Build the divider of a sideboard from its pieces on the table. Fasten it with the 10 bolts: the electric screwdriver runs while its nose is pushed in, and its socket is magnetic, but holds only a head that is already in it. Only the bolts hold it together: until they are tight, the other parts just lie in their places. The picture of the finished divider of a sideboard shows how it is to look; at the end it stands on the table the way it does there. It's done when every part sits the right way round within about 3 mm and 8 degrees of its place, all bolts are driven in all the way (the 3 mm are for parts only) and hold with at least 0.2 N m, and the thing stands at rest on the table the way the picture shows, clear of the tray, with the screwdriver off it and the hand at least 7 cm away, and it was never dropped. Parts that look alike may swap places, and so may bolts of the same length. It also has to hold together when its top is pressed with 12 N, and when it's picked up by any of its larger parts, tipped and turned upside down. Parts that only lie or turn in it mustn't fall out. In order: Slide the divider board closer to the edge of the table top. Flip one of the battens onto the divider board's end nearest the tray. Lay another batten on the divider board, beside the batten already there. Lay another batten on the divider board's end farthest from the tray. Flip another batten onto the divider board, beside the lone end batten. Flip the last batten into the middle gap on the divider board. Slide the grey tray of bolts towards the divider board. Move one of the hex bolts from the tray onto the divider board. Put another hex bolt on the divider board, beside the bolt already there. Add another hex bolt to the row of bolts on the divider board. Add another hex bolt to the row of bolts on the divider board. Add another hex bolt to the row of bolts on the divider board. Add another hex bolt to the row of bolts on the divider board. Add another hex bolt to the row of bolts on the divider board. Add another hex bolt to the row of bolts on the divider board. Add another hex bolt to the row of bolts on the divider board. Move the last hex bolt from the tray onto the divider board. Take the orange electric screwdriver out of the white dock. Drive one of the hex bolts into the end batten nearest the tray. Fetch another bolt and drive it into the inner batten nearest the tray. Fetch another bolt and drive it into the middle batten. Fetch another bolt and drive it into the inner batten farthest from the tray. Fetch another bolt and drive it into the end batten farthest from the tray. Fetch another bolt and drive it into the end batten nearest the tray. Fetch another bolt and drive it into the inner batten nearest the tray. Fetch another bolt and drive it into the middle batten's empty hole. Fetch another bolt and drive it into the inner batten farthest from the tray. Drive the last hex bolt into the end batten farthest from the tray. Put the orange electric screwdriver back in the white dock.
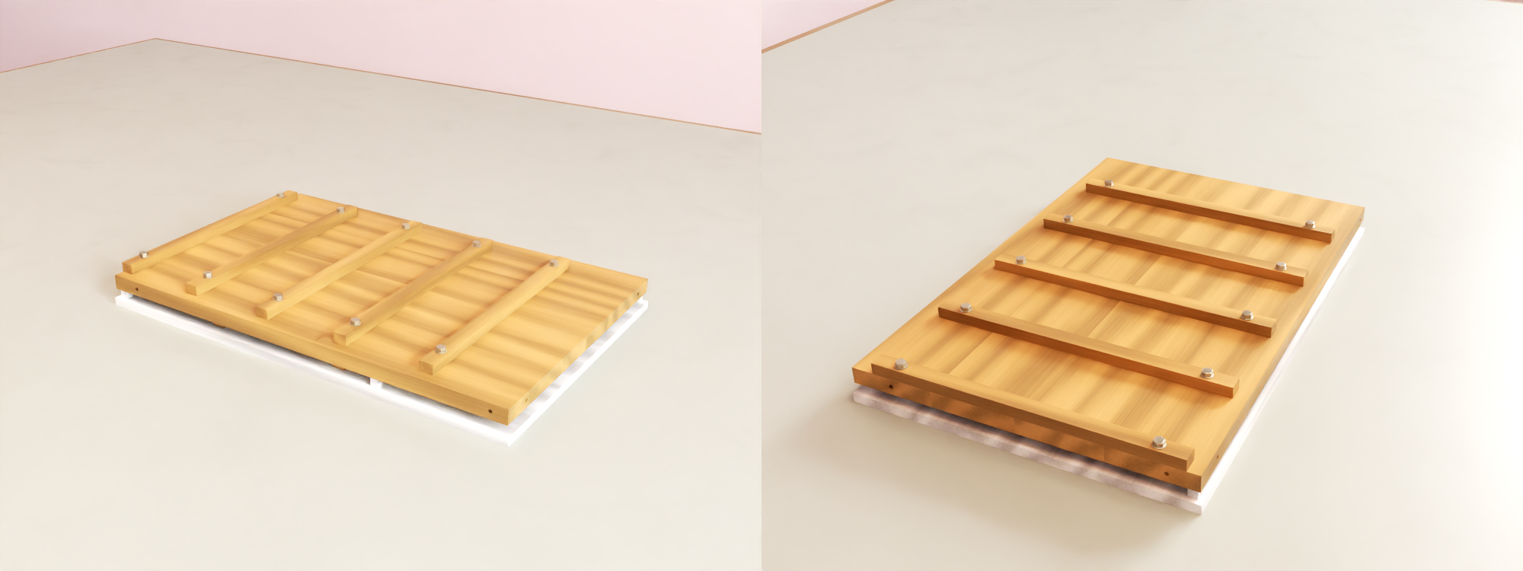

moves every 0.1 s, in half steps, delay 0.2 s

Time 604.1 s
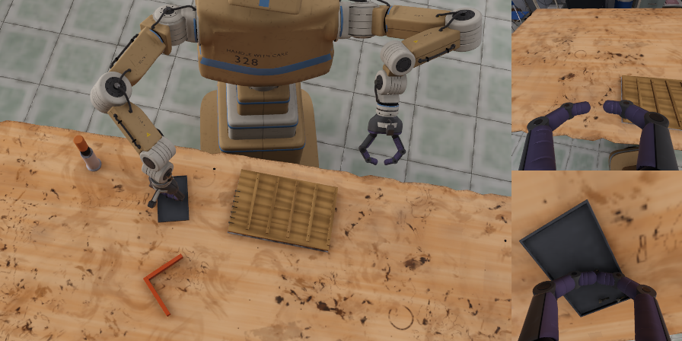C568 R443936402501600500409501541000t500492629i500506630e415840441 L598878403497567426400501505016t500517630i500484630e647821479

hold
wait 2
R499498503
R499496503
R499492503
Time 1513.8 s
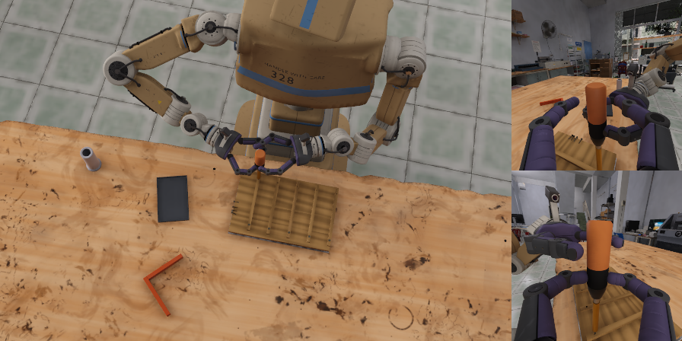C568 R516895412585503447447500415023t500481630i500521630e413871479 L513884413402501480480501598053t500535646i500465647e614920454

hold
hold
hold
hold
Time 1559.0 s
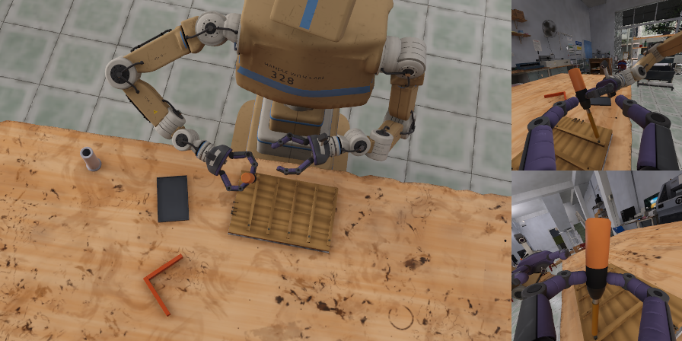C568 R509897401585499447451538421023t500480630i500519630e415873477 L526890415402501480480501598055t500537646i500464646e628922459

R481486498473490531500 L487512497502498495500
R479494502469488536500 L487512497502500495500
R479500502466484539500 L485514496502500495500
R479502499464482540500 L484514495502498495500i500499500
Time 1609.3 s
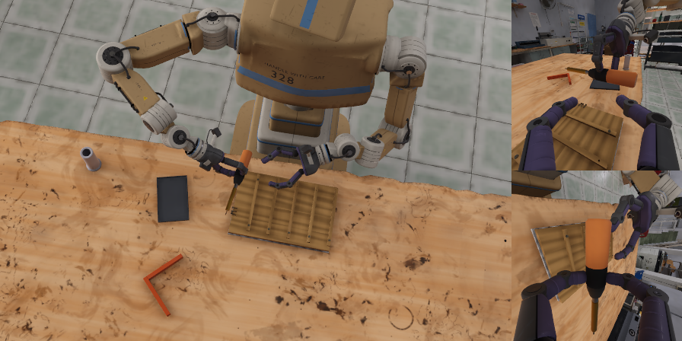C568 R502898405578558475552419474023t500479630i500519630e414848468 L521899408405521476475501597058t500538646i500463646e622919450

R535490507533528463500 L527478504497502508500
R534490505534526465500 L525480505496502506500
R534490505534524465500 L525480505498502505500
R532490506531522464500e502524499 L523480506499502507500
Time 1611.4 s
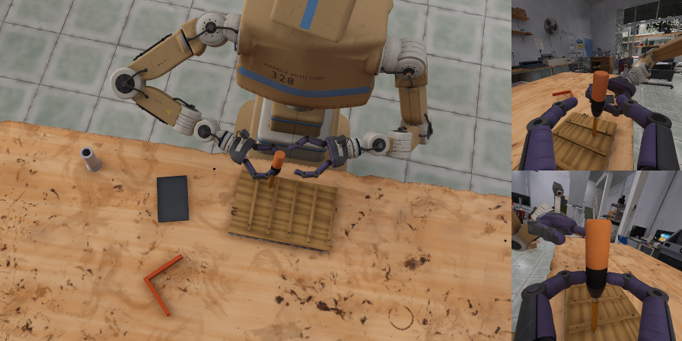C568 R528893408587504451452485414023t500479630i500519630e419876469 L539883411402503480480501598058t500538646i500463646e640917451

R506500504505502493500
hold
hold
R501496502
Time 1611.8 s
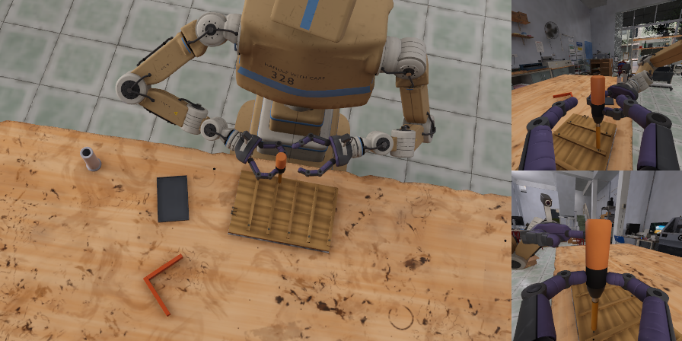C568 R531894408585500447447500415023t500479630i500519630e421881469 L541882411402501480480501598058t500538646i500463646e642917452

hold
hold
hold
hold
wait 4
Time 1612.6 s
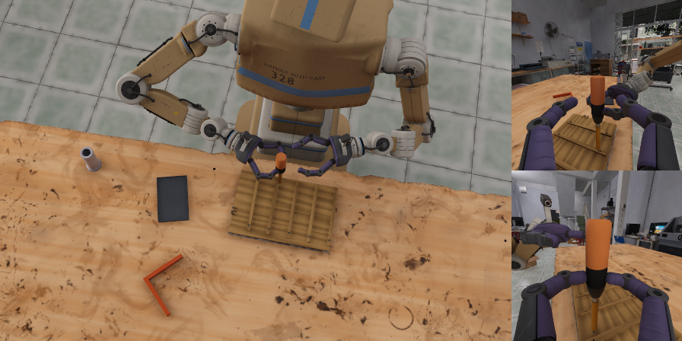C568 R531893408585499447447500415023t500479630i500519630e421881469 L541882411402501480480501598058t500538646i500463646e642917452

hold
hold
hold
hold
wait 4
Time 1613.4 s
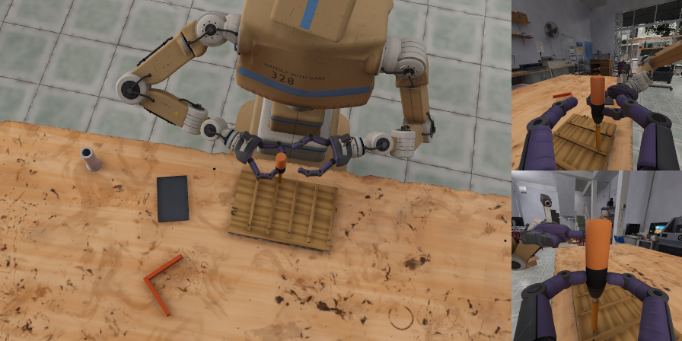C568 R530893408585499447447500415023t500479630i500519630e421881469 L541882411402501480480501598058t500538646i500463646e642917452

hold
hold
hold
hold
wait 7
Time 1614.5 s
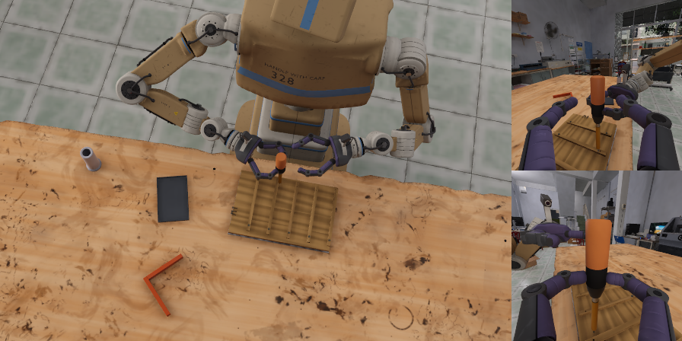C568 R530893408585499447447500415023t500479630i500519630e421881469 L541882411402501480480501598058t500538646i500463646e642917452

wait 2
L499498503
R501498502501500502500 L493498504
R499498503502500504500 L483500502t500499500i500501500
R497500504503500505500 L472504498
R497502504503500505500 L465504497t500498500i500503500
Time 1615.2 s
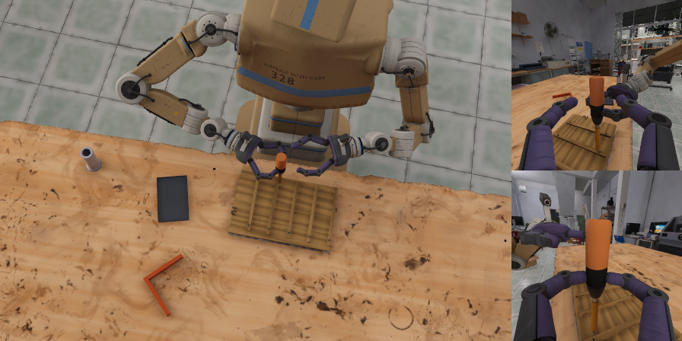C568 R530894408585500447447499415023t500479630i500519630e421881469 L540882412402501480480501598058t500538646i500463646e641917452

L464502496t500493499i500510499
R501498502501500502500 L466502495t500488498i500517497
L471502497t500501500i500499500
L481500498t500505501i500493501
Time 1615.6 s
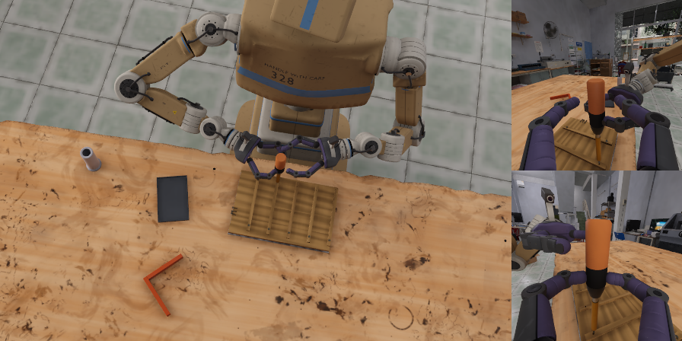C568 R530894409585504447447499415023t500479630i500519630e421880469 L532884410402501480480501598048t500533646i500468646e634919451

L488500499i500490502
L496498500
hold
hold
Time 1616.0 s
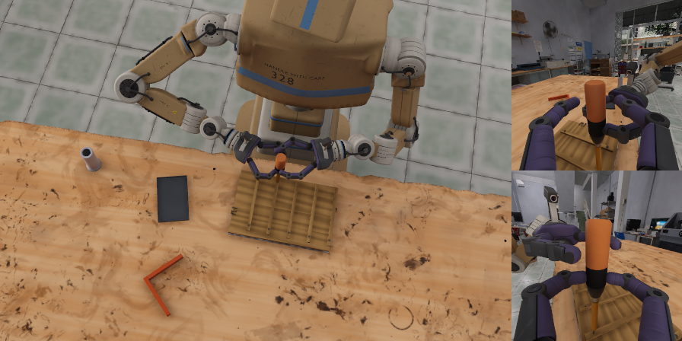C568 R530895409585504447447500415023t500479630i500519630e421879469 L528884410402501480480501598053t500536646i500466646e629919450

hold
hold
hold
hold
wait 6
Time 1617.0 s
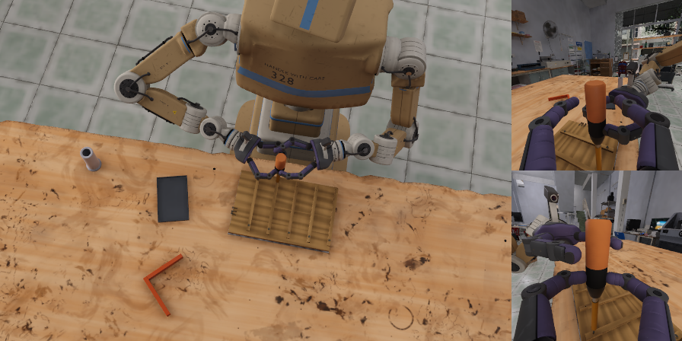C568 R530895409585504447447500415023t500479630i500519630e421879469 L528884409402501480480501598054t500536646i500465647e629919450

hold
hold
hold
hold
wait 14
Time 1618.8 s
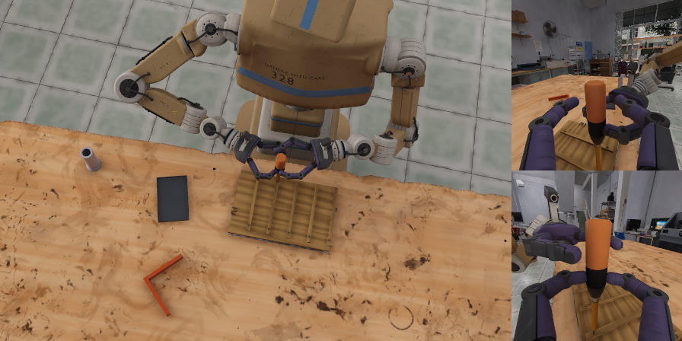C568 R530895409585504447447500415023t500479630i500519630e421879469 L528884409402501480480501598054t500536646i500465647e629919450

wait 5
R502498504t500514492i500479487
R502500504t500516491i500476485e503496496
R502502504t500518490i500474483
R503502501
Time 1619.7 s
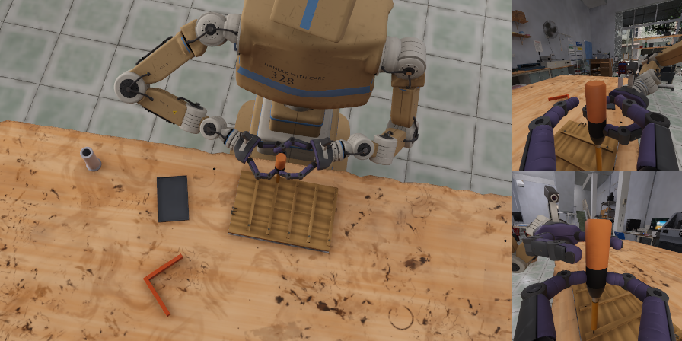C568 R530895409585504447447500415023t500479630i500519630e421879469 L528884409402501480480501598054t500536646i500465647e629919450

hold
R501500502
hold
hold
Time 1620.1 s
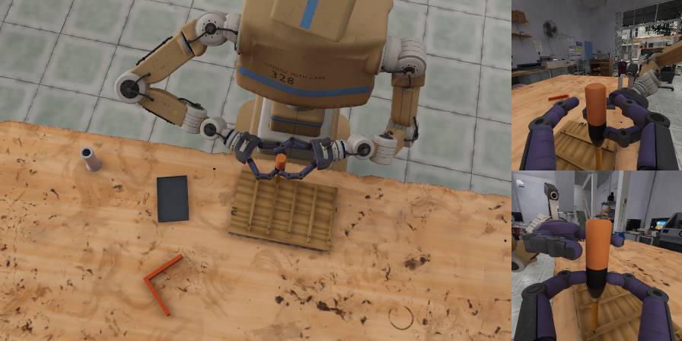C568 R530896409585504447447499415023t500480630i500519630e421879468 L528884409402501480480501598054t500536646i500465647e629919451

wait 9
R503498501
R504500503
hold
hold
hold
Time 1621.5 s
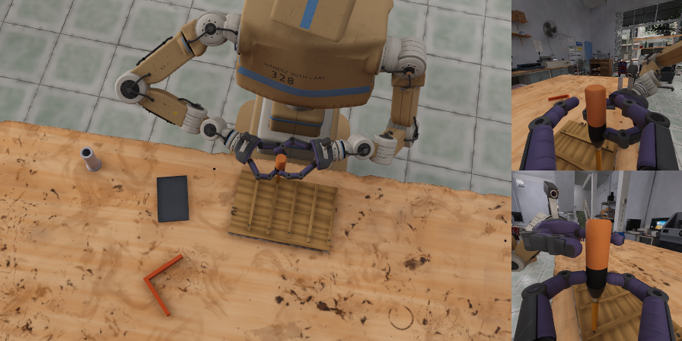C568 R530896409585504447447499415023t500480630i500519630e421880468 L528884409402501480480501598054t500536646i500465647e629919451

hold
hold
hold
hold
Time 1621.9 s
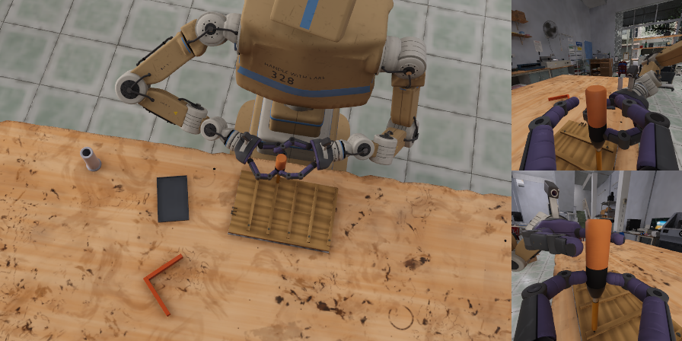C568 R530896409585504447447499415023t500480630i500519630e421880468 L528884409402501480480501598054t500536646i500465647e629919451

hold
hold
hold
hold
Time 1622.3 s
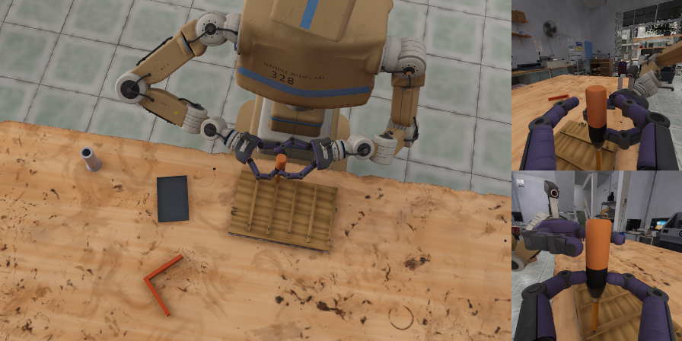C568 R530896409585504447447499415023t500480630i500519630e421880468 L528884409402501480480501598054t500536646i500465647e629919451

Lt500498500i500502500
R501498502 L503500501t500496499i500506499
R501500502 L503504501t500490498i500514497
R501502502 L502508504t500482496i500525493
R501502502 L502510504t500500501i500498501
R501502502 L502508504
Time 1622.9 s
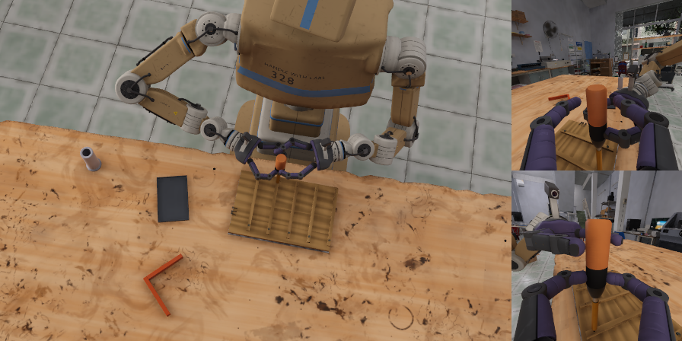C568 R530897409585504447447499415023t500480630i500519630e421880469 L528885409402501480480501598044t500531645i500471646e629919451

R503500501i500474484 L502506504t500510502i500487503
L503502501t500504500i500494501
Lt500501500i500499500
hold
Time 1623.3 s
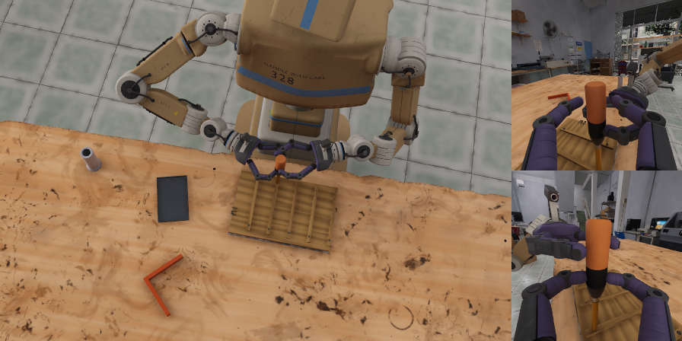C568 R530898409585504447447499415023t500480630i500519630e421880469 L528887410402501480480501598044t500531646i500470647e629920453

Ri500473483
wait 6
L501498502
hold
hold
hold
hold
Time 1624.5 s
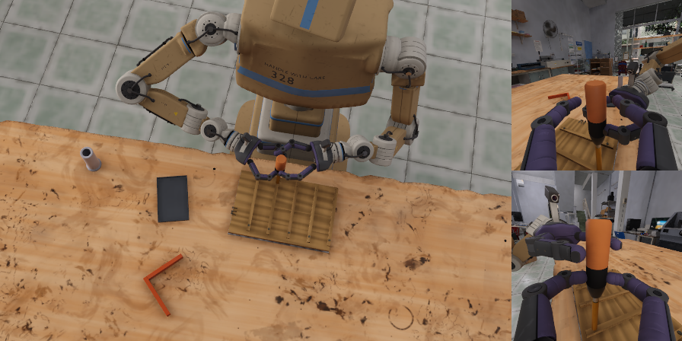C568 R530898409585504447447499415023t500480630i500519630e421880469 L528887409402501480480501598046t500532646i500469647e629920453

hold
hold
hold
hold
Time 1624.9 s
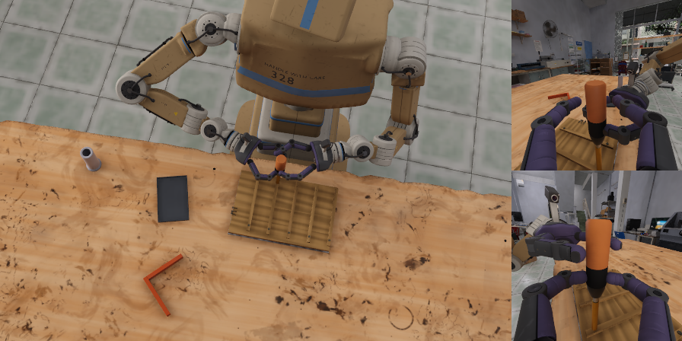C568 R530898409585504447447499415023t500480630i500519630e421880469 L528887409402501480480501598046t500532646i500469647e629920453

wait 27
Lt500498500i500503500
L505498502t500491498i500514497
Lt500484496i500523493
L505498502t500477492i500532487
Lt500480493i500528488
Lt500481493i500527488
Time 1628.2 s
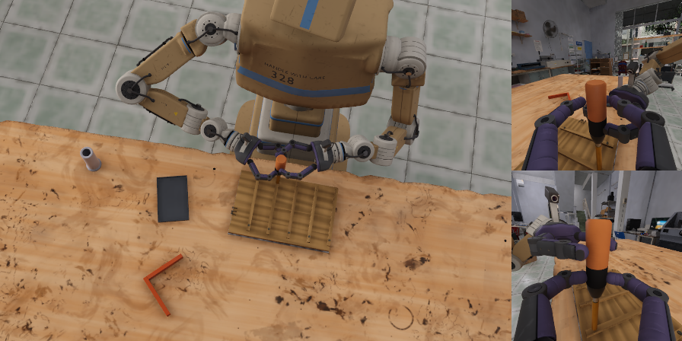C568 R530898409585504447447499415023t500480630i500519630e421880469 L528887409402501480480501598028t500524644i500479645e630920453

Lt500481493i500529488
Lt500481493i500529487
hold
hold
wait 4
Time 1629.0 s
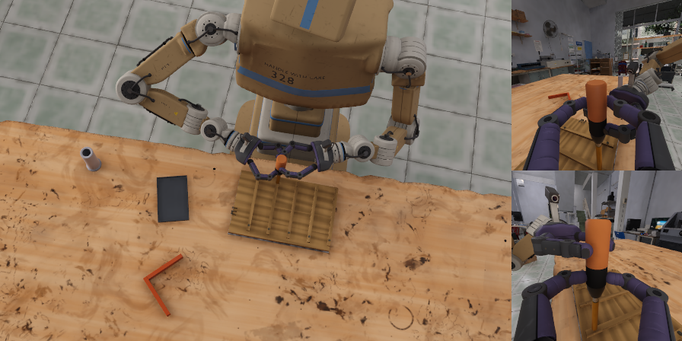C568 R530898409585504447447499415023t500480630i500519630e421880469 L528887409402501480480501598023t500520644i500481645e630920453

Lt500477490i500534482
R501500502 Lt500476489i500535481
L504502503t500475489i500537481
R500502500
L504502503
R501500502i500474483 L504502503i500537480
R501500502
hold
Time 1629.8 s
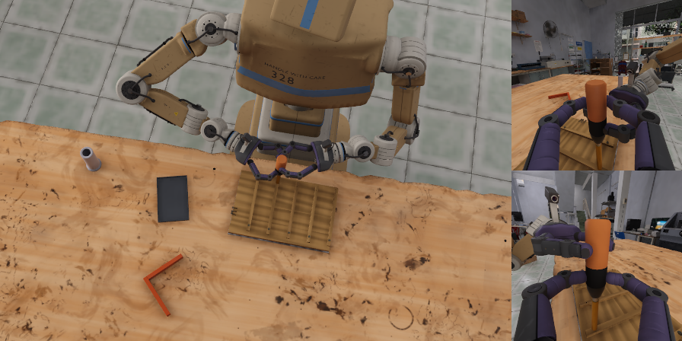C568 R530898409585504447447499415023t500479631i500519630e421881469 L529888410402500480480501598023t500520644i500480645e630920454

hold
hold
R501500502
L504502503
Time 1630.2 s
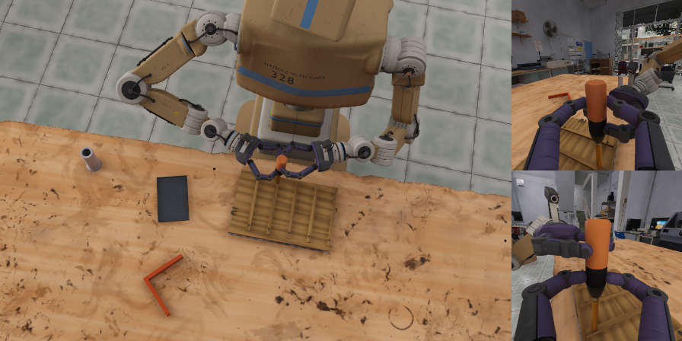C568 R530898409585504447447499415023t500479631i500519630e422881469 L529888410402500480480501598023t500520644i500480645e630920454

hold
hold
R499500503
hold
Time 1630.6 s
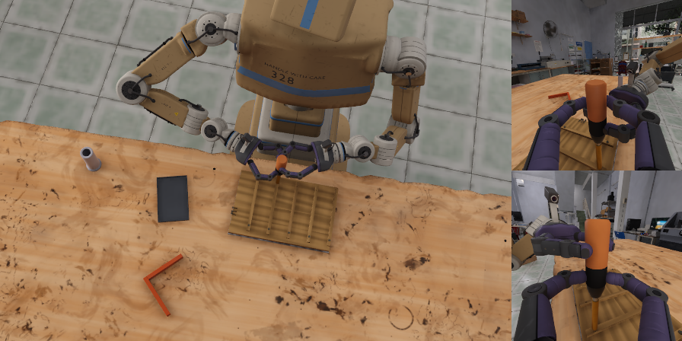C568 R530898409585504447447499415023t500479631i500519630e422881469 L529888410402500480480501598023t500520644i500480645e630920454

R499500503 L503500501
hold
R499500503 L503500501
hold
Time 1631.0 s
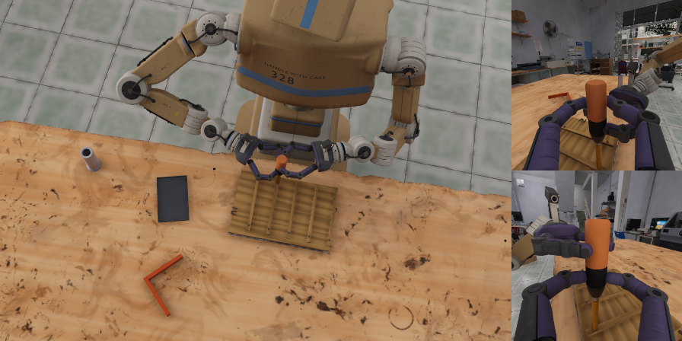C568 R530898409585504447447499415023t500479631i500519630e422881469 L529888410402500480480501598023t500520644i500481645e630920454

R499502503
hold
hold
R499500503
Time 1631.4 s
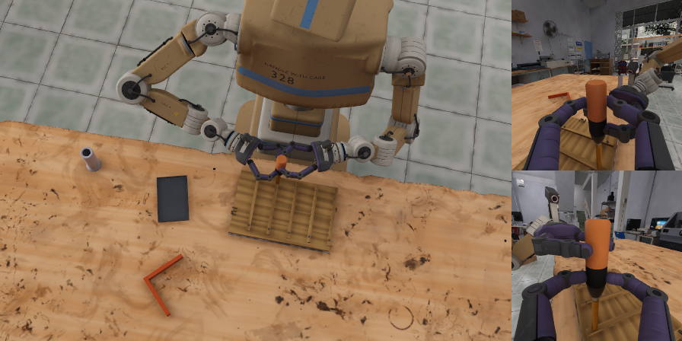C568 R530899409585504447447499415023t500479631i500519630e422881469 L529888410402501480480501598023t500520645i500481645e630920454

L503500501
hold
hold
R501500502
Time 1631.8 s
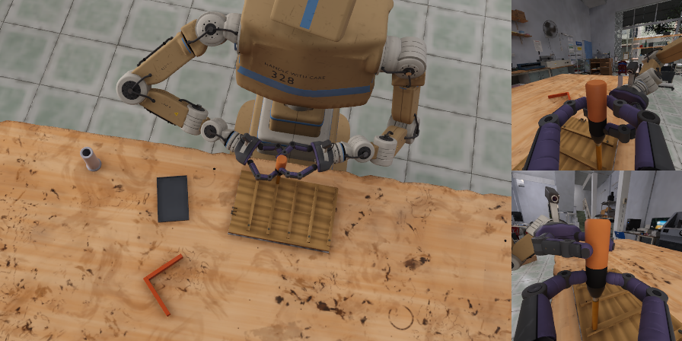C568 R530899409585504447447499415023t500479631i500519630e422881469 L529888410402501480480501598023t500520645i500481645e630920454

Rt500518489 L503500501
R499502503
L501500502
hold
